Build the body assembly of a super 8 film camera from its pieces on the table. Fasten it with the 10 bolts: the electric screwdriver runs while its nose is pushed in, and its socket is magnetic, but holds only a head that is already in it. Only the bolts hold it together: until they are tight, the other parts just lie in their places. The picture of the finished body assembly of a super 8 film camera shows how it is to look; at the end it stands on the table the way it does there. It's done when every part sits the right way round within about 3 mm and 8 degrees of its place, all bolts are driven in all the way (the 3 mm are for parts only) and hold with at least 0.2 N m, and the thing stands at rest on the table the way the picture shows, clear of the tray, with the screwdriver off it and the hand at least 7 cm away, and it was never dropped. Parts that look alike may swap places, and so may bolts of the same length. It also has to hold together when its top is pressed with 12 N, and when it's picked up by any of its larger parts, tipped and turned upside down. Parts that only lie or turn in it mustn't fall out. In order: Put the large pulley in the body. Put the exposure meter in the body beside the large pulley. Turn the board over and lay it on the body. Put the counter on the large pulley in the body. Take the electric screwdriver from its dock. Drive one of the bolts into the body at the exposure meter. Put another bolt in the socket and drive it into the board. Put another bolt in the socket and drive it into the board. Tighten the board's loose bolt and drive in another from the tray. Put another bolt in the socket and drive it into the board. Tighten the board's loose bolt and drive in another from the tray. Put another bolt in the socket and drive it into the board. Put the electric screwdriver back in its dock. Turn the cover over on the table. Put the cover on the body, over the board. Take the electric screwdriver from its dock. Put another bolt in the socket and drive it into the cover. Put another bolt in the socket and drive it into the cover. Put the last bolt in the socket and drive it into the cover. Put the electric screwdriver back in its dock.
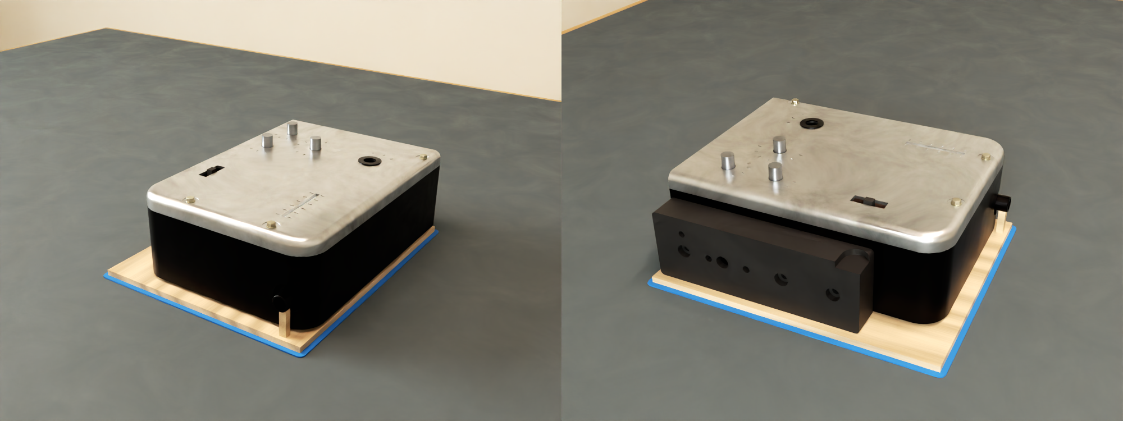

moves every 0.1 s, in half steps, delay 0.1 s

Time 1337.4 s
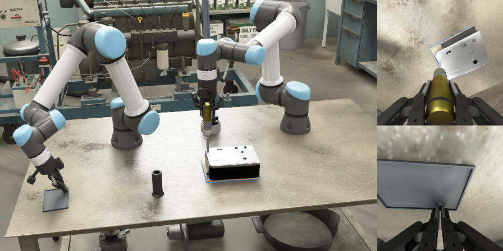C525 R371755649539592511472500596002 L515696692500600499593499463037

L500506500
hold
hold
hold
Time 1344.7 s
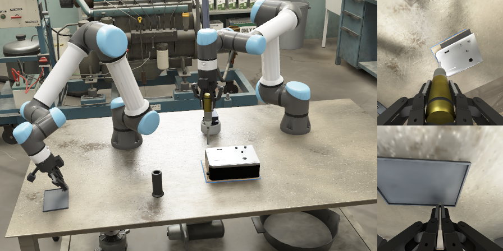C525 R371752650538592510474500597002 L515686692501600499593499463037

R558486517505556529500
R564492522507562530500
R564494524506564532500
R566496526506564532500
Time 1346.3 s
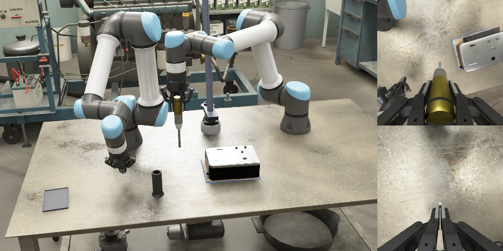C525 R429746670504589546600499495002 L483687688501600499598499482037

R569492525528566484500 L470518497499494502500
R571492522527568481500 L488516499
R574494522527568478500 L498508499
R573494523527566478500
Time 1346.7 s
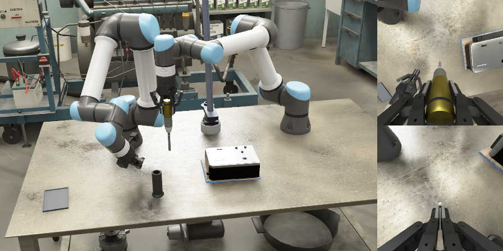C525 R444745676536577553585496448002 L475690687501600499599499487037

R573494523524562478500
R574492525521554483500
R569492525511536489500
R560492524505518494500
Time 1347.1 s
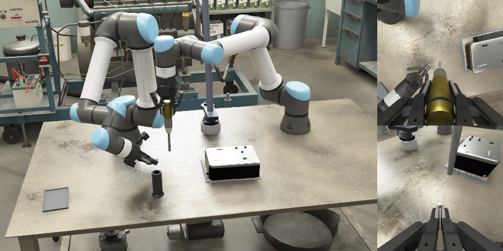C525 R461743682567561543554500416002 L475691687500600499599499487037

R543494520501508496500
R527496514
R512498507500502497500
L500498500
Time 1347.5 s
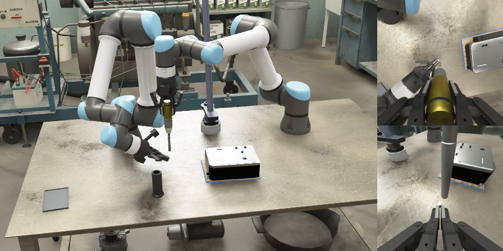C525 R471742687572558538547500412002 L475691687501600499599499487037

hold
hold
hold
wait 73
L500500500500504500500
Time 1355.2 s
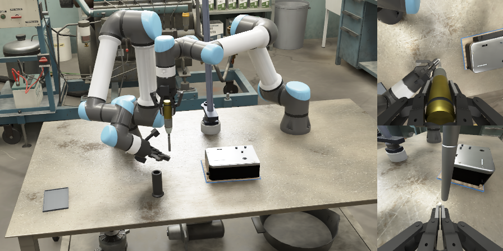C525 R471742687573557538547500412002 L475691687501600499599499487037

L498506503500514500500
L498510506500524500500
L500512507500532500500
L500512507500530500500
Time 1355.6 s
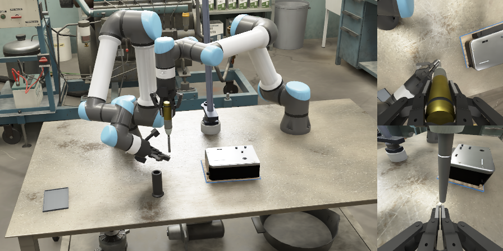C525 R471742687573557538547500412002 L475693688500600499596499471037

L499514504500520500500
R500498500 L499510502500510500500
hold
hold
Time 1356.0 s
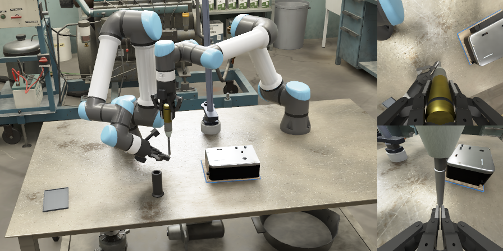C525 R471742687573557538547500412002 L474695689500600499592499462037

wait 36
L500500500
hold
L500500500
L500500500
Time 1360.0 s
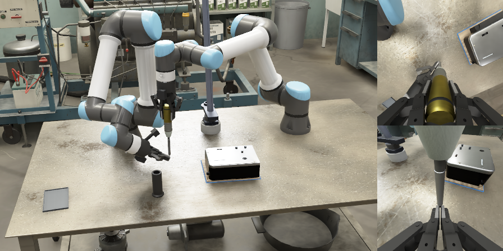C525 R471742687573557538547500412002 L474696689500600499592499462037

L502500501
hold
L500498503
L499500502
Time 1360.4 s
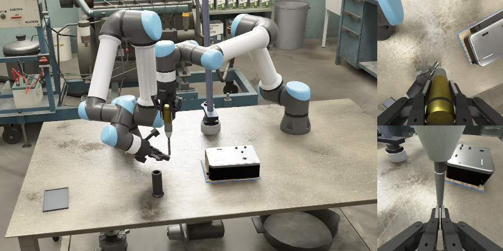C525 R471742687573557538547500412002 L474696689500600499592499462037

hold
hold
L498498499
hold
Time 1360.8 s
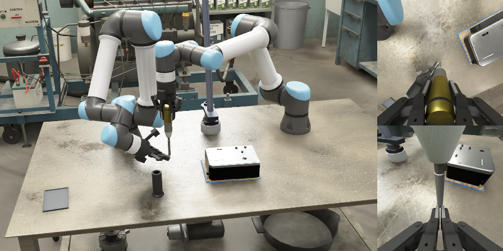C525 R471742687573557538547500412002 L474696689501600499592499462037

L500500500
hold
hold
L500498500
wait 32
R500502500500500500514
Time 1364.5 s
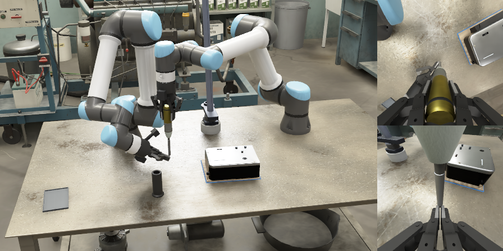C525 R471742687573557538547500412002 L474697689500600499592499462037

R500502500500500500503
hold
hold
hold
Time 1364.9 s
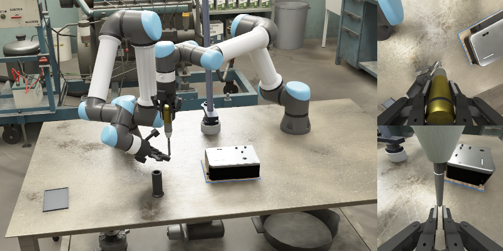C525 R471742687573557538547500412008 L474697689500600499592499462037

hold
hold
hold
hold
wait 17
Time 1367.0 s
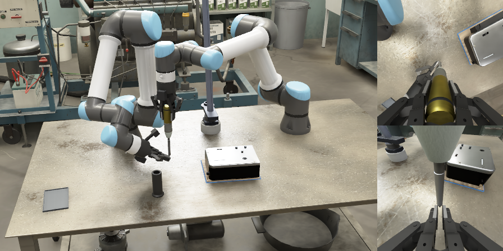C525 R471742687573557538547500412008 L474697689500600499592499462037

hold
hold
hold
hold
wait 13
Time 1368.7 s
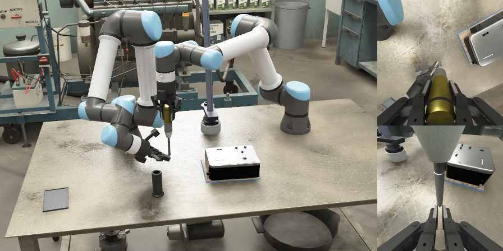C525 R471742687573557538547500412008 L474697689500600499592499462037

hold
L500494500
L500482500
R498498499 L504468498
R489492491 L527464491
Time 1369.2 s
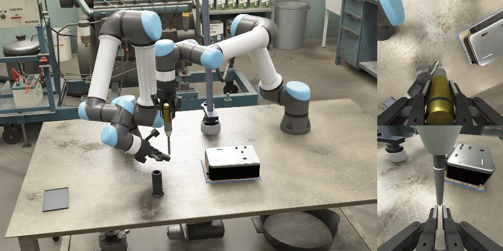C525 R471742687573557538547500412008 L474694689500600499592499462037

R477486484 L553468483
R465474480 L571472477
R459462478 L581476474
R457448477 L587478469
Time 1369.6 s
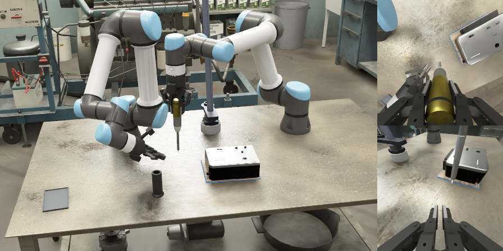C525 R464737683573557538546500411008 L489687684500600499592500462037

R458436475 L590480468
R458428475 L590482468
R461424478 L586484470
R463426482 L575488472
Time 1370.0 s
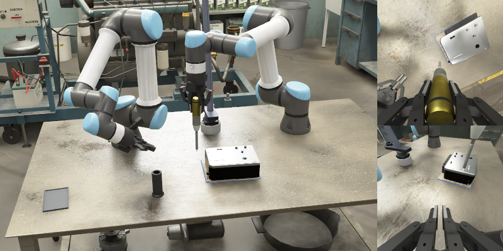C525 R455722678573558537546499411008 L508684677500600499592500462037

R467430484 L560492475
R471436485 L535504484
R475446486 L515512494
R482462491 L504510498
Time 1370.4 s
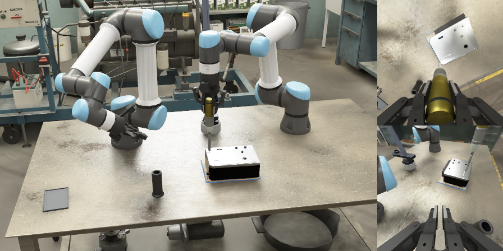C525 R448708675572558537546500411008 L517685674500600499592500462037

R489476494
R495488496
R498496499
hold
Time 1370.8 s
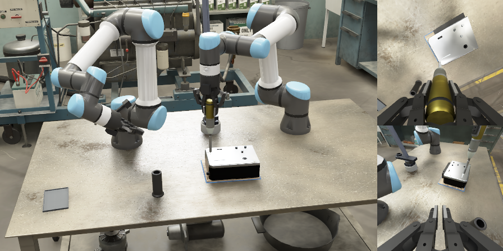C525 R447705674572557538547500412008 L517685673500600499592499462037

hold
hold
hold
hold
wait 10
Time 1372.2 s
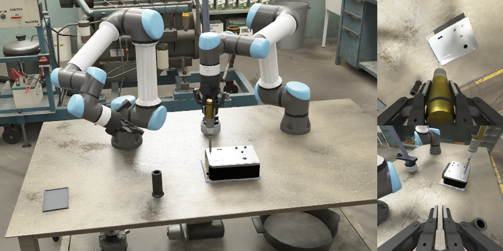C525 R447705674573557538547500412008 L517685673500600499592499462037

hold
hold
hold
hold
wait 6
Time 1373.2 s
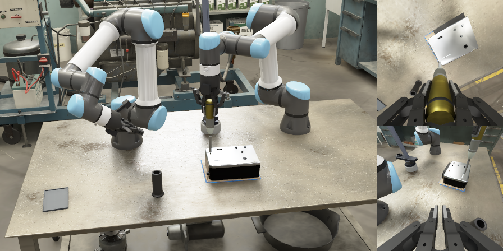C525 R447705674573557538547500412008 L517685673500600499592499462037

hold
hold
hold
hold
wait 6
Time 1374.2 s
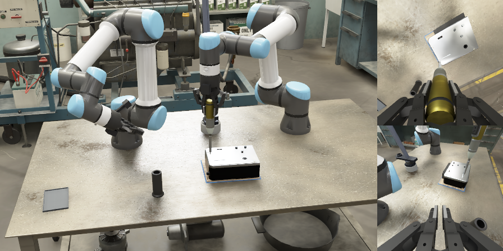C525 R447705674573557538547500412008 L517685673500600499592499462037

hold
hold
hold
hold
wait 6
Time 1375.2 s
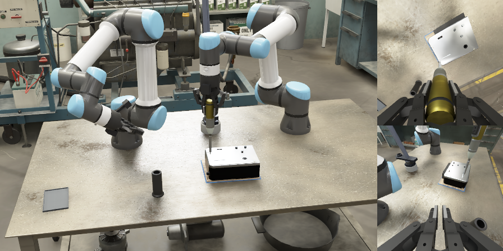C525 R447705674573557538547500412008 L517685673500600499592499462037

hold
hold
hold
hold
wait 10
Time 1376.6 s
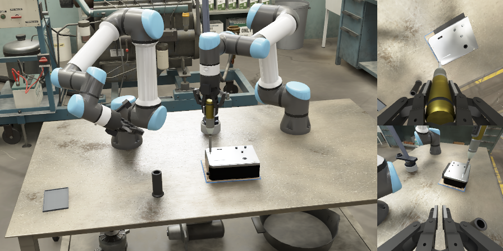C525 R447705674573557538547500412008 L517685673500600499592499462037

hold
hold
hold
hold
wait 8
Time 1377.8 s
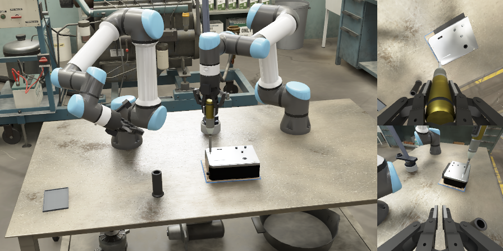C525 R447705674573557538547500412008 L517685673500600499592499462037

hold
L500504500
L499514502
L496522502
L496524502
L500522500
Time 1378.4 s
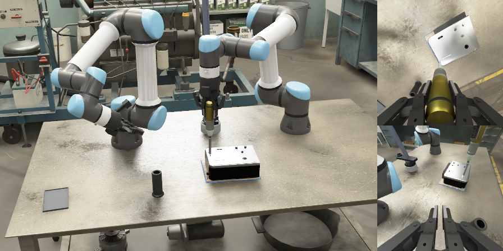C525 R447705674573557538547500412008 L516688674500600499592499462037

L503516500
L501508498
L500504497
hold
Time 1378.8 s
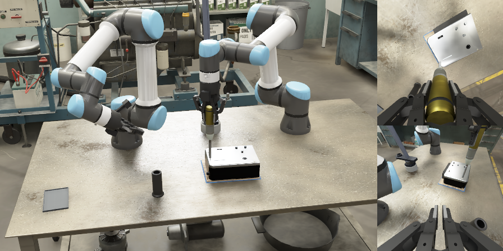C525 R447705674573557538547500412008 L516692674500600499592499462037

L502502501
hold
L502500501
hold
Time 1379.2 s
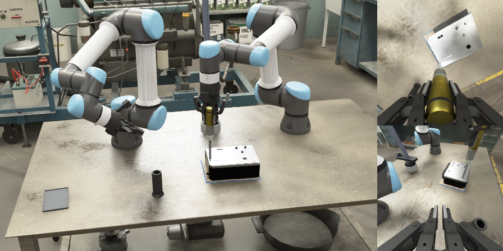C525 R447705674573557538547500412008 L517693674500600499592499462037

hold
L497498500
hold
L499498502
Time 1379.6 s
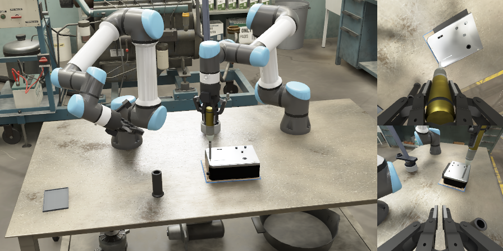C525 R447705674573557538547500412008 L517693674500600499592499462037

L500500503
hold
L500498500
hold
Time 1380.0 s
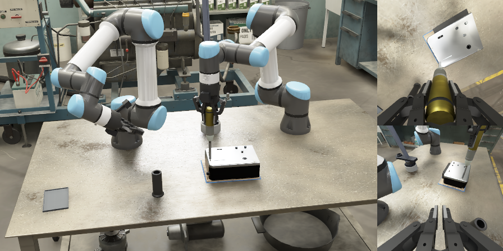C525 R447705674573557538547500412008 L517694674500600499592499462037

L498498499
L498500499
hold
hold
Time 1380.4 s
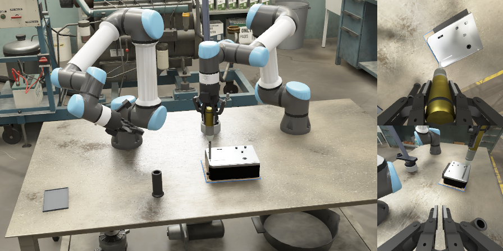C525 R447705674573557538547500412008 L516694674501600499592499462037

hold
hold
hold
hold
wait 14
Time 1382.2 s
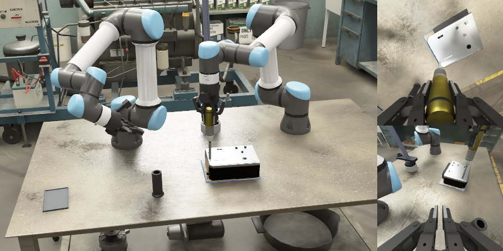C525 R447705674573557538547500412008 L516694674501600499592499462037

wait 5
L500500500
L500502500
L500502500
L502502501
L500502503
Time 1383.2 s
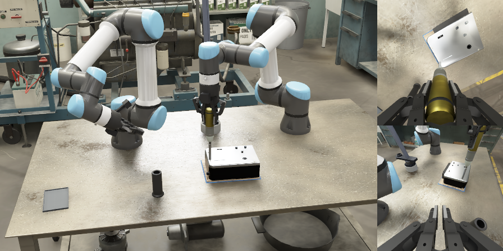C525 R447705674573557538547500412008 L516695674501600499592499462037

hold
L500500500502500501500
L502500497
hold
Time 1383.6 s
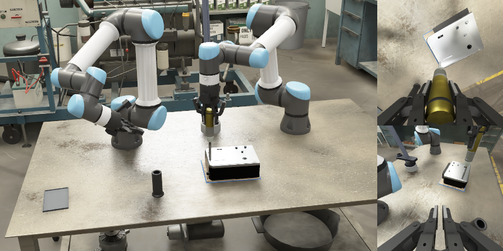C525 R447705674573557538547500412008 L517695674500600499592499462037

L498498499
hold
L497498500
L499500502
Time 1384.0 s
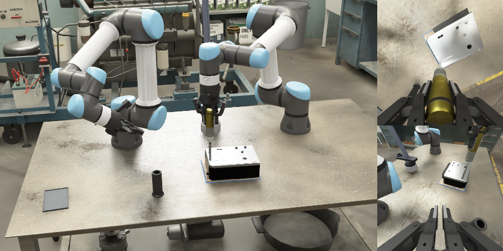C525 R447705674573557538547500412008 L517695674500600499592499462037

L500500503
hold
L500500500
L498502499
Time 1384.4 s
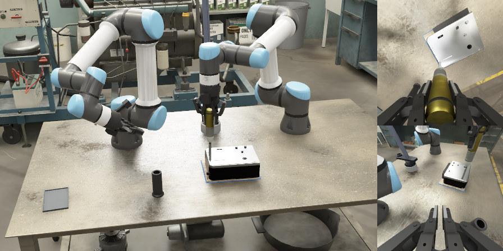C525 R447705674573557538547500412008 L517695674500600499592499462037

hold
hold
hold
L500500500
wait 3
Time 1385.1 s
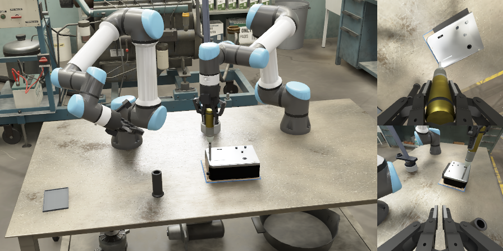C525 R447705674573557538547500412008 L517695674500600499592499462037

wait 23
L500502500
L500506500
L500508500
L499508502
L499508502
hold
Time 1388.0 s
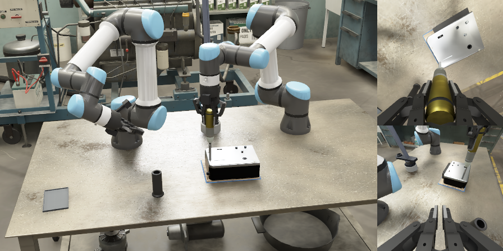C525 R447705674573557538547500412008 L517696674500600499592499462037

hold
L500508500
hold
L500506500
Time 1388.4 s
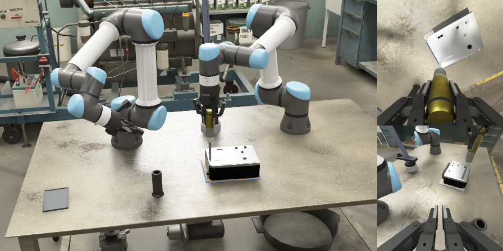C525 R447705674573557538547500412008 L517696674500600499592499462037

hold
hold
L500508500
hold
